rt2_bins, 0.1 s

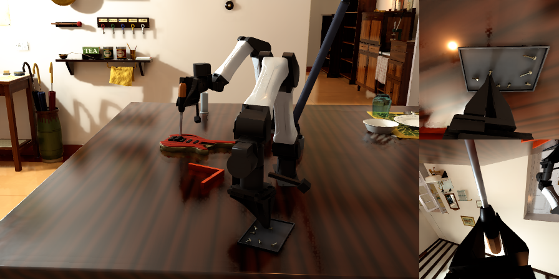R 431 20 931, 37 93 -2, -93 37 -5, 29. L 157 673 775, -3 1 -100, 59 81 -1, 2. Camera 263 1599 1262, 4 -96 -28, -100 -4 1

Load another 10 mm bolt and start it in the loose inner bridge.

0 128 128 128 128 128 128 190 128 127 129 128 128 128 255
